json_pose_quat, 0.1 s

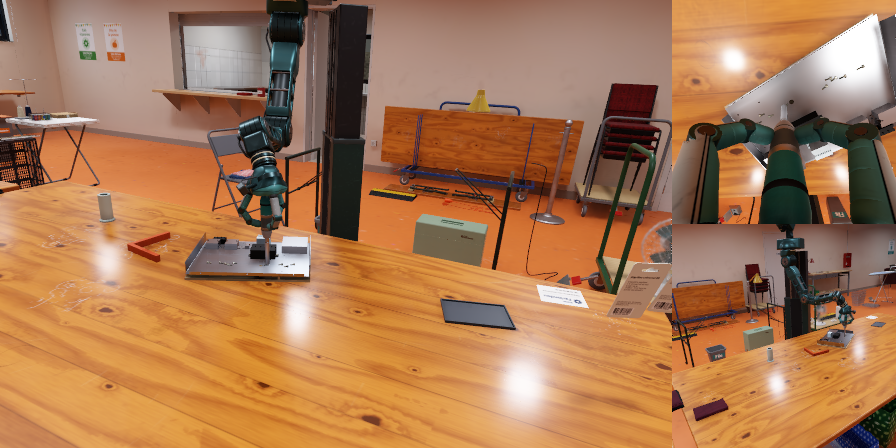R 166 477 121, 0 1 -100, 36 -93 -1, 24, tips 0 -20 136, 19 11 136, -16 9 136. Base. Camera 199 1485 494, -19 -92 -34, -98 19 5
{"arm": {"position": [0.166, 0.477, 0.121], "rotation": [0.005, -0.983, -0.184, 0.000], "gripper": 0.024, "thumb": [0.000, -0.020, 0.136], "index": [0.019, 0.011, 0.136], "middle": [-0.016, 0.009, 0.136]}, "base": [0.000, 0.000, 0.000]}

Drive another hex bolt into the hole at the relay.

{"arm": {"position": [0.167, 0.476, 0.121], "rotation": [0.006, -0.983, -0.184, 0.003], "gripper": 0.009, "thumb": [0.000, -0.006, 0.126], "index": [0.004, -0.006, 0.120], "middle": [-0.006, -0.007, 0.124]}}
